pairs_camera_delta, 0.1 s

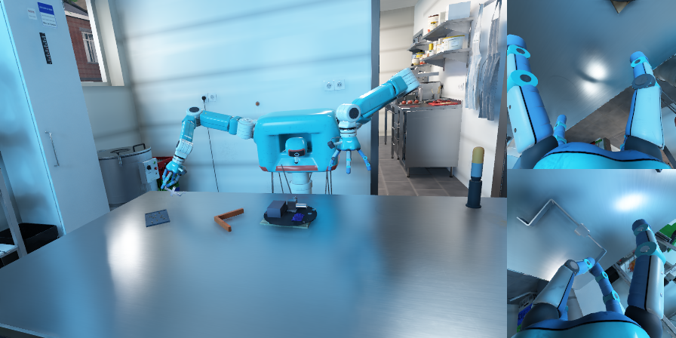R -437 80 1505, -42 90 9, -91 -42 -2, 0, tips 0 -3 123, 75 0 122, 0 6 123, -82 0 120. L 376 -4 1163, 9 96 25, -94 1 33, 126, tips 0 73 123, 96 0 109, 0 -73 123, -97 0 108. Base. Camera 483, -9 -97 -24

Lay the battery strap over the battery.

R: position x=-1 y=-5 z=+0 thumb thumb_x=+0 thumb_y=+11 thumb_z=-7 index index_x=+0 index_y=+0 index_z=+0 middle middle_x=+0 middle_y=-18 middle_z=-12 ring ring_x=-3 ring_y=+0 ring_z=-2 | L: position x=+0 y=+0 z=+0 thumb thumb_x=+0 thumb_y=+0 thumb_z=-1 index index_x=+0 index_y=+0 index_z=+0 middle middle_x=+0 middle_y=+0 middle_z=-1 ring ring_x=+0 ring_y=+0 ring_z=+0 | base forward=+0 left=+0 turn_left=+0.0
